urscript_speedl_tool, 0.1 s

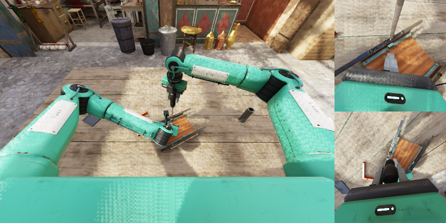R 31 447 432, -1 100 -1, 86 0 -51, 37. L 22 618 376, 20 70 69, 96 -1 -27, 0. Base. Head 0 52. Camera 649, 0 79 61, 100 0 0

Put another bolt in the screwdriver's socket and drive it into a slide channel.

speedl(in_tool([0.000, 0.003, 0.005, 0.00, 0.00, 0.00]), a=5) # right
rq_move(190) # right
speedl(in_tool([0.000, 0.000, 0.000, 0.00, 0.00, 0.00]), a=5) # left
rq_move(255) # left
set_base([0.000, 0.000, 0.00])
set_head([0.00, 0.00])
